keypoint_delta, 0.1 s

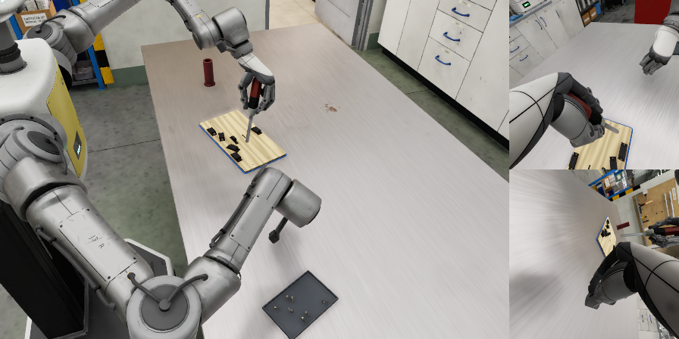R 93 743 665, 38 86 33, -57 -7 82, 0, tips 19 45 122, 20 57 123, 7 48 70, -11 45 62. L -4 597 926, -19 96 -22, -96 -14 23, 19, tips 15 -30 133, 27 -64 135, 6 -67 134, -11 -46 60. Base. Camera 794, 0 67 74, 100 0 0

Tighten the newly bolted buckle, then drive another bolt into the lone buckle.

R494519498508482537494482537t498504499i501497499m500500500r500499501 L542500481507493471479491481t491473490i497512496m500512495r500501501 B500500500
